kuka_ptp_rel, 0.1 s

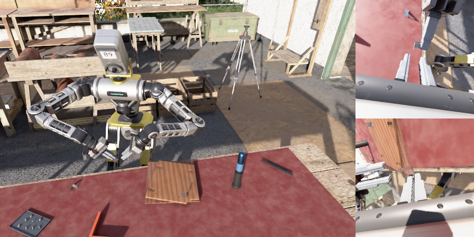R joints 81 33 -96 104 -71 44 48, 383 43 126, -14 69 -71, 13 -70 -70, 3. L joints 40 54 -41 121 -90 67 -29, 394 106 157, 12 -69 -71, -98 -18 1, 20. Torso joints 366. Base. Camera 1341 496 1005, -84 -10 -53, -12 99 0

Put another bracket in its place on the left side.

R: PTP_REL {A1 0.10, A2 -0.70, A3 -0.13, A4 -0.16, A5 -0.35, A6 -0.27, A7 0.68}
R: GRIP(0.0)
